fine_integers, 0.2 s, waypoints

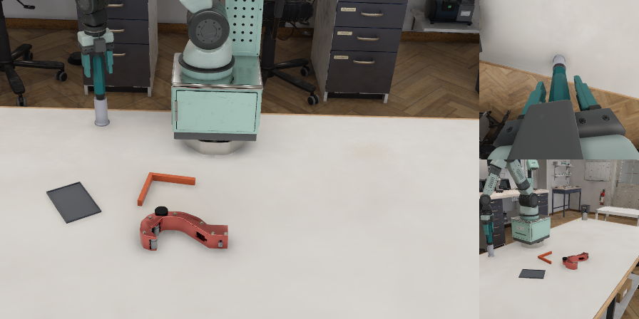R -77 -357 187, 1 1 -100, 44 -90 0, 58. Camera 1730 -39 1091, -83 6 -56, 4 100 5
-7706,-35712,18666,-30553,-7139,-155,5777

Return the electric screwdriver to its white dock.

-7782,-35876,22335,-30551,-7145,-165,5777
